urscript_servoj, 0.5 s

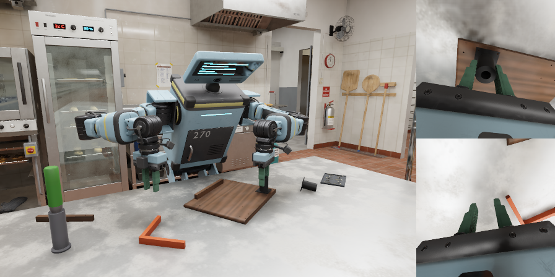R joints 102 76 -68 113 86 -94 -84, 448 -411 97, 0 0 -100, 87 50 0, 32. L joints 111 13 -83 87 79 -94 -77, 520 14 62, 0 0 -100, 50 -86 1, 33. Torso joints 340. Base. Camera 1282 -627 421, -87 45 -19, 46 89 -1
servoj([1.7733, 1.3199, -1.1874, 1.9689, 1.5071, -1.6420, -1.4633]) # right
rq_move(180) # right
servoj([1.9371, 0.2314, -1.4450, 1.5230, 1.3799, -1.6364, -1.3398]) # left
rq_move(178) # left
set_torso([0.340])
set_base([0.000, 0.000, 0.0000])

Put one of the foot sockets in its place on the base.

servoj([1.9297, 0.2252, -1.4502, 1.5122, 1.3717, -1.6278, -1.3443]) # left
rq_move(255) # left
